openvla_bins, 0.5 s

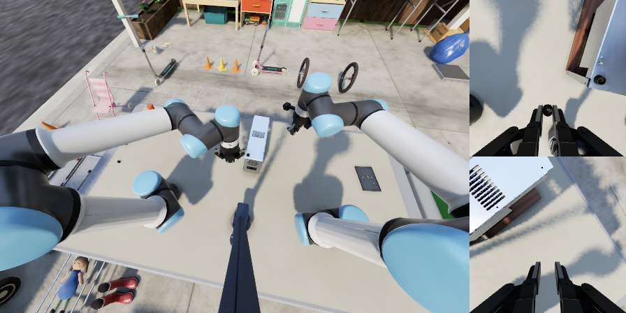R 291 -128 752, 11 37 92, 77 -62 16, 22. L -21 11 719, 0 48 88, 100 0 0, 15. Camera 846, 0 -49 -87

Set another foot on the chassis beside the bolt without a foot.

214 98 134 171 126 155 67 156 115 116 128 163 190 1
